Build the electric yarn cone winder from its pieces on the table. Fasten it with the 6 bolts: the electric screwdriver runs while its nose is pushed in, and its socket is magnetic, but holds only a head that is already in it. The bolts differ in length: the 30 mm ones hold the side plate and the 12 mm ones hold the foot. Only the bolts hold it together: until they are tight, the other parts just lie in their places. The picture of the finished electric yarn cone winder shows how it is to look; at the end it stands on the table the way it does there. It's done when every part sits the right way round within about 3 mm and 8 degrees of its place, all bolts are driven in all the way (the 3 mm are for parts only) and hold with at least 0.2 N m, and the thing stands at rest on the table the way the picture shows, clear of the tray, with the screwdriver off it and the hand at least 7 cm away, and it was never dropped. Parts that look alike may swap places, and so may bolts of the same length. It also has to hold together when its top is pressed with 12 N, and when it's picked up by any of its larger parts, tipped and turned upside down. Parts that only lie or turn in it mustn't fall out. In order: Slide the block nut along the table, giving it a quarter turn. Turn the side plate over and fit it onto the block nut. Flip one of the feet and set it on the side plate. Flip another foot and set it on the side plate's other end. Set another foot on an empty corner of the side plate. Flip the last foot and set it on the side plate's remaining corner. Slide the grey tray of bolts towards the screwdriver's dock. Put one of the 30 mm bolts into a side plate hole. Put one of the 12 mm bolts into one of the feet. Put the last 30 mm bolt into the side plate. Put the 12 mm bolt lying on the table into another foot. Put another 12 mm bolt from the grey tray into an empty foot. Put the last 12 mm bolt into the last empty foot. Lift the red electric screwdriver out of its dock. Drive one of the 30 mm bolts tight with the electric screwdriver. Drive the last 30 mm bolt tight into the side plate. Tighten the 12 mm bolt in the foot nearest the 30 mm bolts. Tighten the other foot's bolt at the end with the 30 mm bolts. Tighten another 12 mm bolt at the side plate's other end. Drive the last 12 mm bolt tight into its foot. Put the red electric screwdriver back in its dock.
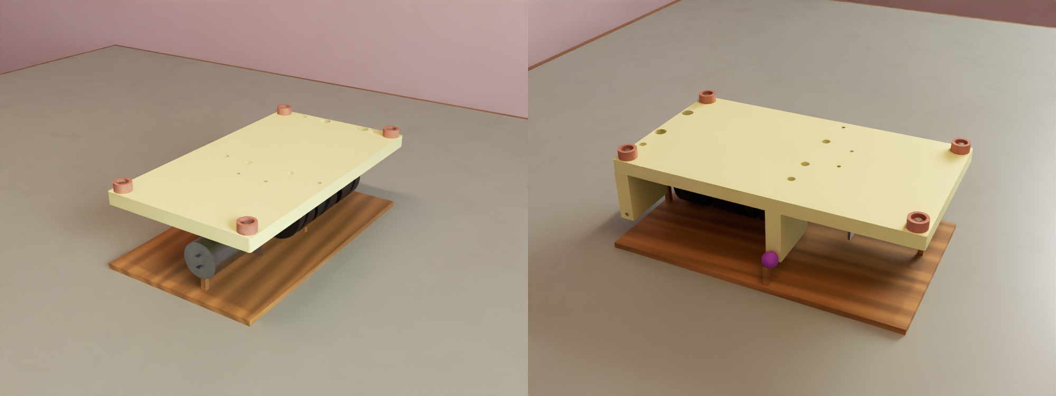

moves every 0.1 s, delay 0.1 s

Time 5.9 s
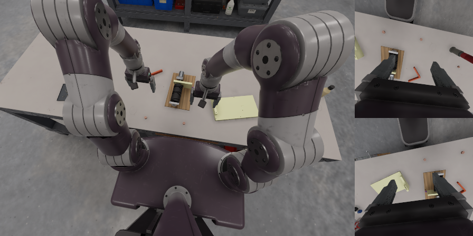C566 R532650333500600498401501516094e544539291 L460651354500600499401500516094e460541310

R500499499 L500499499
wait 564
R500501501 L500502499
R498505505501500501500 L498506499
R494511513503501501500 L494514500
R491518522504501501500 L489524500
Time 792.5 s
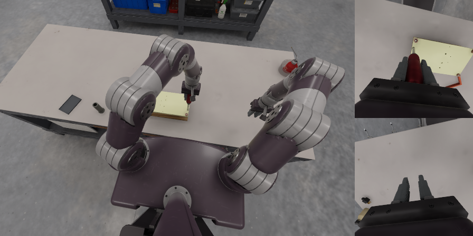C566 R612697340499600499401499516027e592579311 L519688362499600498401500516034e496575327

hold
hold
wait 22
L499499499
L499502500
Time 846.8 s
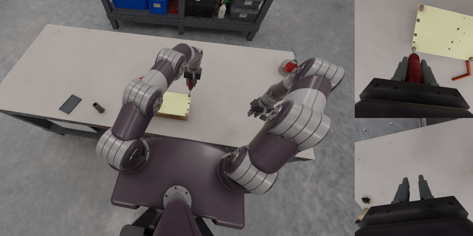C566 R612697340499600499401499516027e592579312 L523691390500600497401500516034e496596340

hold
hold
hold
hold
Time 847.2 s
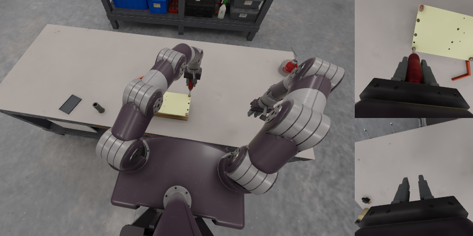C566 R612697340499600499401499516027e592579312 L523692390500600498401500516034e496596340

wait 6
L498505499
hold
L498504499
hold
hold
hold
hold
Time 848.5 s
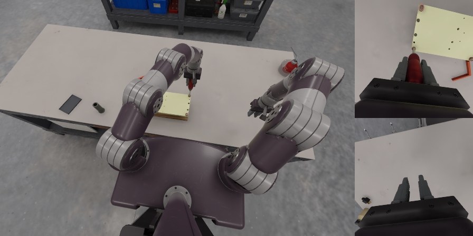C566 R612697340499600499401499516027e592579312 L523692390500600497401500516034e496596340

hold
hold
hold
hold
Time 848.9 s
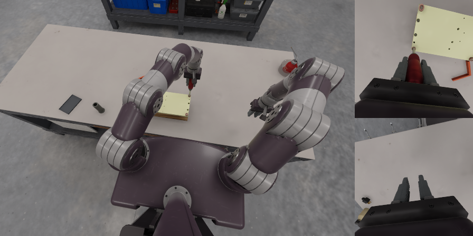C566 R612697340499600499401499516027e592579312 L523692390500600497401500516034e496596340

hold
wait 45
L499502498
L499499498
L498494498
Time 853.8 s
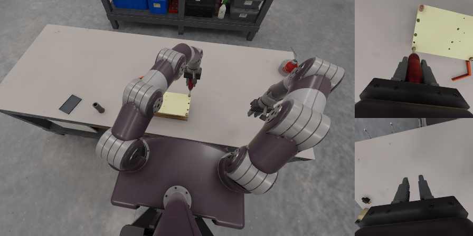C566 R612697340499600499401499516027e592579312 L523691390500600498401500516034e496596340

L498487499
L492481500
L477482503
L462489505
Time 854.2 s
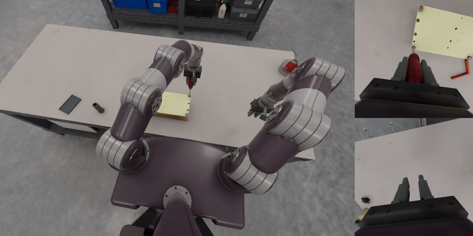C566 R612697340499600499401499516027e592579311 L522687390500600498401500516034e494591338

L454494507
L452497508
L451498508
L451498507
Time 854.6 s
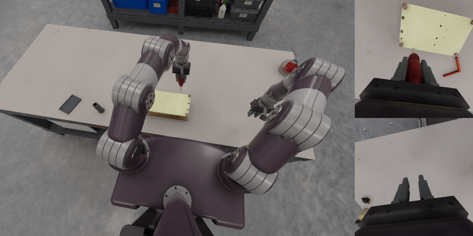C566 R612697340499600499401499516027e592579311 L505684393501600498401501516034e485586341

L451497507
L451497507
L451498508
L452498508
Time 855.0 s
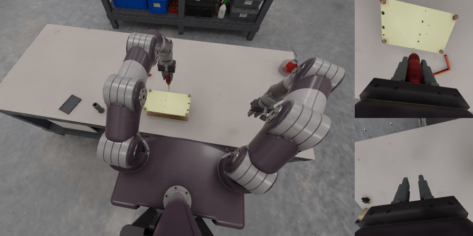C566 R612697340499600499401499516027e592579311 L485684397501600498401501516034e473584343

L452498508
L452497508
L455497508
L462497506
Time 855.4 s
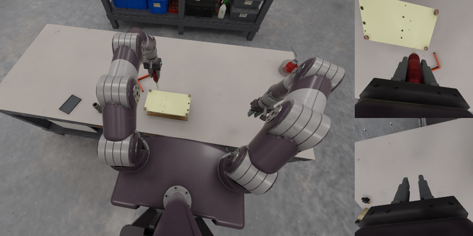C566 R612697340499600499401499516027e593579311 L465684400501600497401501516034e462585345

L473498504
L485498502
R500499499 L494498500
hold
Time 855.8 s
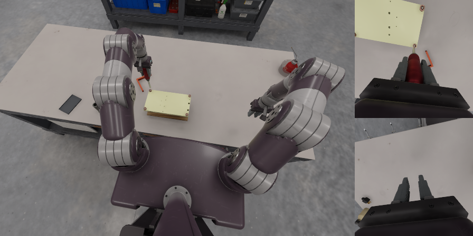C566 R612697340499600499401499516027e593579311 L453684403501600498401501516034e456587346

hold
hold
hold
hold
hold
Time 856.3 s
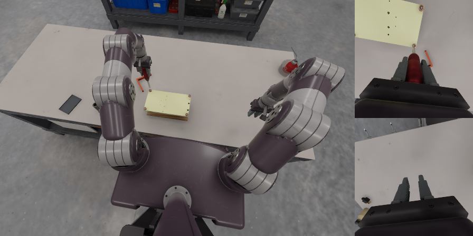C566 R612697340499600499401499516027e593579311 L453684403501600498401501516034e455587346

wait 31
L501499498501500501500
L503501496501500503500
L506503494501500505500
L507504494501500506500
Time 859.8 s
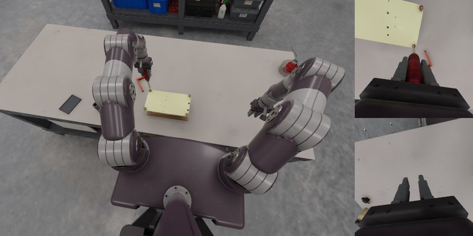C566 R612697340499600499401499516027e593579311 L454685402498600498401498516034e457587346

L507505494501500506500
L504505495500500504500
L503504497500500502500
L501503498
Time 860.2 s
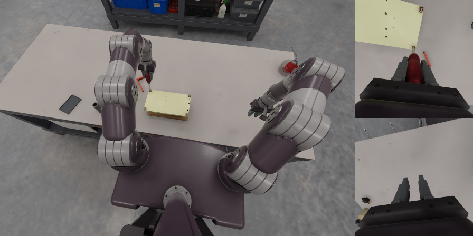C566 R612697340499600499401499516027e592579311 L456688400490600499402491516034e460587345

L500502499
hold
hold
L499498498
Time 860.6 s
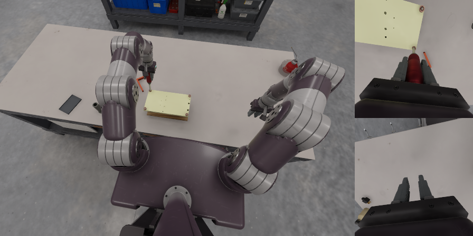C566 R612697340499600499401499516027e593579311 L456689400490599499402490516034e461588346

hold
hold
hold
L500499499
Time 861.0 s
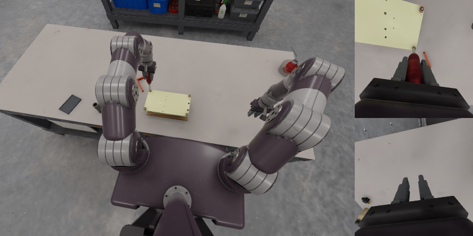C566 R612697340499600499401499516027e593579311 L456689400490600499402490516034e461588346

L500500499
L500501499
L499502499
hold
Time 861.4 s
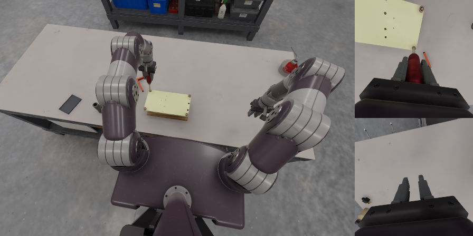C566 R612697340499600499401499516027e593579311 L456689401490599499402490516034e461589346

L499502499
hold
L499503498
hold
hold
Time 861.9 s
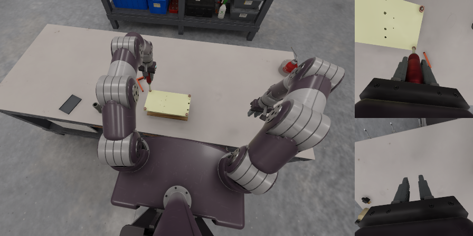C566 R612697340499600499401499516027e592579312 L456690401490599499402490516034e461589346

L499502499
hold
L500502498
hold
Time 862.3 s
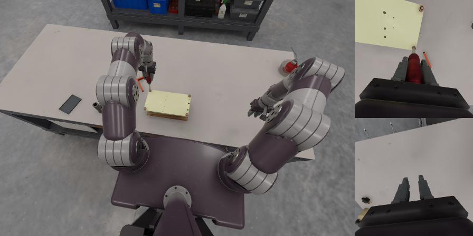C566 R612697340499600499401499516027e593579311 L456690401489599499402490516034e461589346

L498502498500500499500
L496502498500500497500
L494502499499500495500
L493502499499500495500
L493503499499500495500
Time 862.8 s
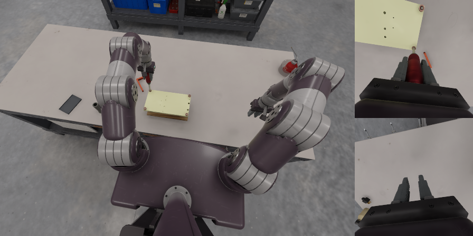C566 R612697340499600499401499516027e592579312 L455690401493600499402493516034e459589347

L493503499499500495500
L494503499500500496500
hold
hold
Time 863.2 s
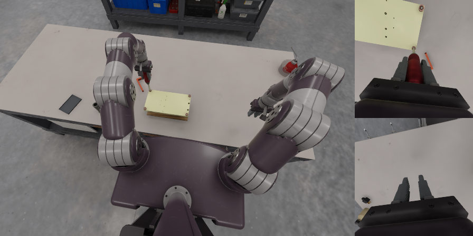C566 R612697340499600499401499516027e593579312 L452690401501600498401501516034e455590347

hold
hold
hold
hold
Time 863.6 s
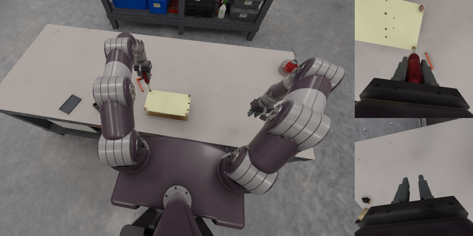C566 R612697340499600499401499516027e592579312 L452690401501600498401501516034e455591347

hold
L500503498
hold
hold
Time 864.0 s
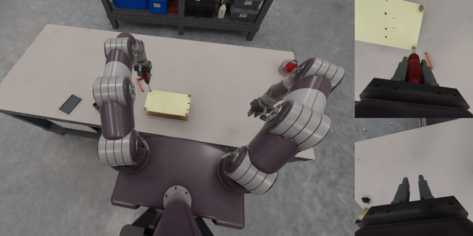C566 R612697340499600499401499516027e593579312 L452690401501600498401501516034e455591347

hold
L499503499
hold
hold
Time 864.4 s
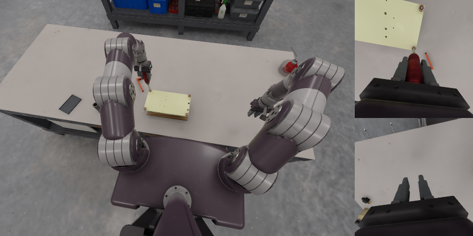C566 R612697340499600499401499516027e592579312 L452690401501600498401501516034e455591347

hold
hold
hold
hold
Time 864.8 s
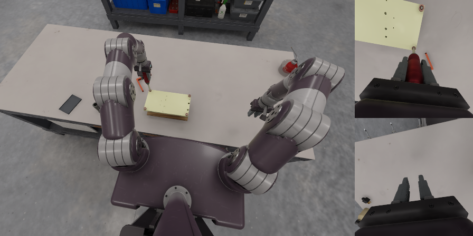C566 R612697340499600499401499516027e592579312 L452690401501600498401501516034e455591347

hold
hold
L500503498
hold
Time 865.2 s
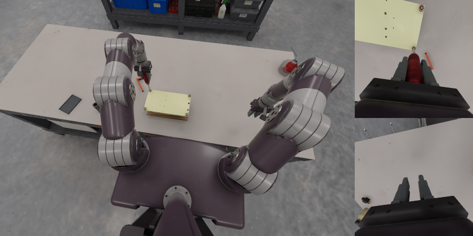C566 R612697340499600499401499516027e592579312 L452690401501600498401501516034e455591347

hold
L499503499
hold
hold
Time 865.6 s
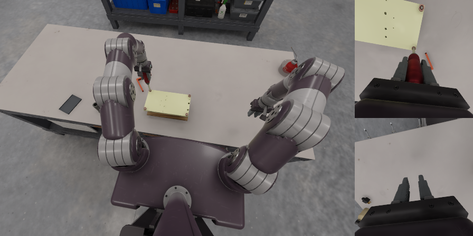C566 R612697340499600499401499516027e592579312 L452691401501600498401501516034e455591347

L500503498
hold
hold
L499503499
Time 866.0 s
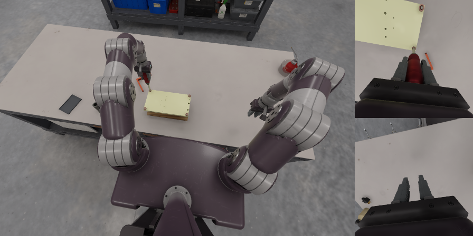C566 R612697340499600499401499516027e592579312 L452691401500600498401501516034e455591347

hold
hold
L500503498
hold
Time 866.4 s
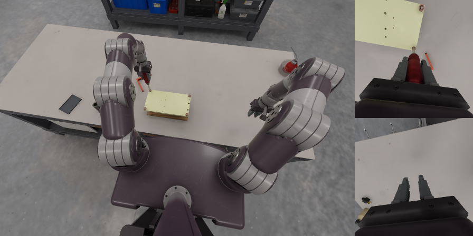C566 R612697340499600499401499516027e593579312 L452691401501600498401501516034e455591347

hold
L499503499
hold
hold
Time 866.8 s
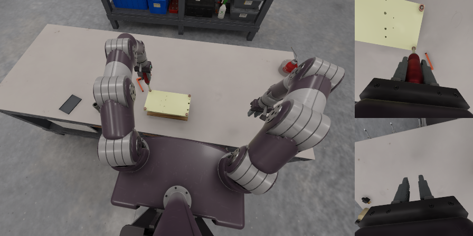C566 R612697340499600499401499516027e592579312 L452691401501600498401501516034e455591347

hold
hold
hold
L499503498
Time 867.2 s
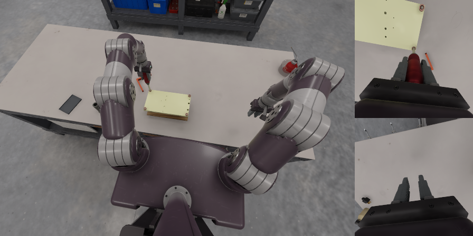C566 R612697340499600499401499516027e592579312 L452691401501600498401501515034e455591347

L499504498
hold
hold
L500504499
hold
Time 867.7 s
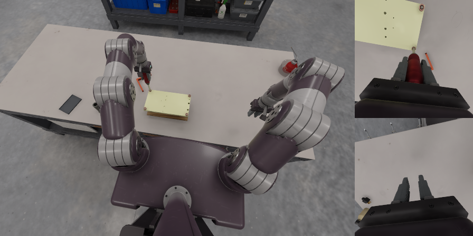C566 R612697340499600499401499516027e592579312 L452691401501600498401501516034e455591347

hold
L499504498
hold
hold
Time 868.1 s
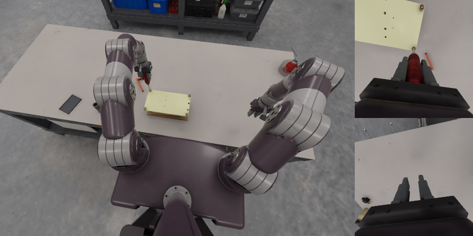C566 R612697340499600499401499516027e592579312 L452692401501600498401501516034e455592347

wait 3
L499505499
hold
L499504498
hold
hold
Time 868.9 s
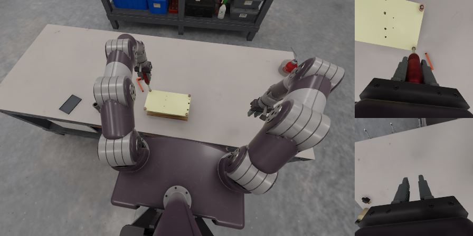C566 R612697340499600499401499516027e592579312 L452692402501600498401501516034e455592348

hold
hold
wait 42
L499503499
L499500499
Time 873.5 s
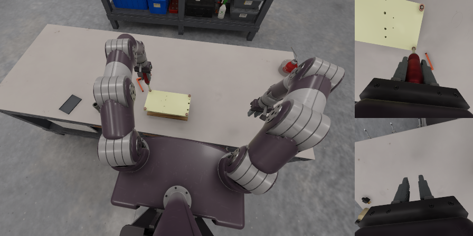C566 R612697340499600499401499516027e592579312 L452691402501600498401501516034e455592347

L499496498
L500490498
L500483498
L499472499
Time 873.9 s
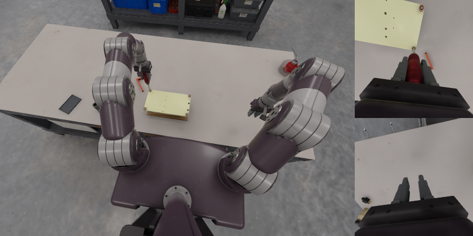C567 R612697340499600499401499516027e593579311 L452688401500600498401501516034e455588345

L500473497
L500483498
hold
hold
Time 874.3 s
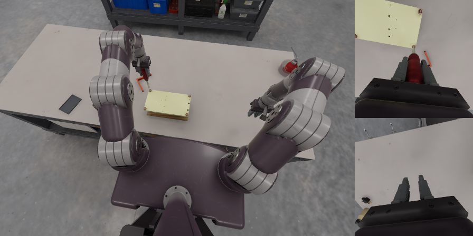C566 R612697340499600499401499516027e593579311 L452681401500600498401501516034e455583345

hold
hold
hold
B498506500
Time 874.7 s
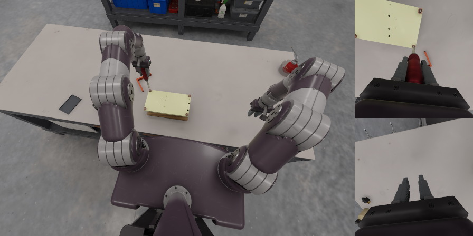C566 R612697340499600499401499516027e593579311 L452681401500600498401501516034e455583344

B493519500
B487534500
B482545500
B480551500
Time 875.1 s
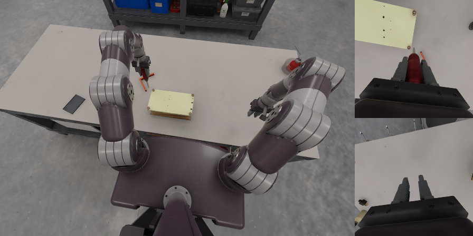C567 R610698339498600499401499516027e592579311 L450681400500600498401500516034e454583344

B481551500
B483544501
B487533501
B493518500
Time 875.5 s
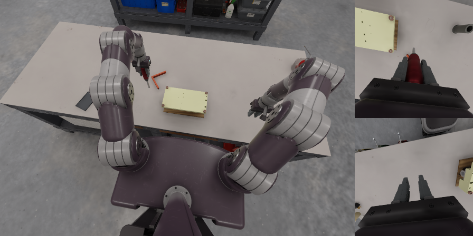C566 R614696340500600499401500516027e597579312 L453681401501600498401501516034e460583345

hold
hold
hold
hold
